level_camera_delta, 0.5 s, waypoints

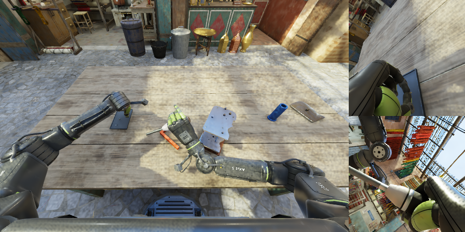R -9 407 340, -26 15 95, -55 -84 -2, 0, tips 15 43 122, 21 49 125, 4 44 121, -12 47 122, -27 89 109. L -268 536 462, -19 98 -3, 26 2 -97, 0, tips 18 -39 106, 20 -51 108, 6 -45 63, -10 -43 56, -22 -41 51. Base. Head 0 50. Camera 574, 0 77 64, 100 0 0

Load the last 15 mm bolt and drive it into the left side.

R500500500499500500500t504520492i497473485m500499500r500500500l500500500 L506497490494519506500t501496498i501504497m500500500r500500500l501500500 B500500500
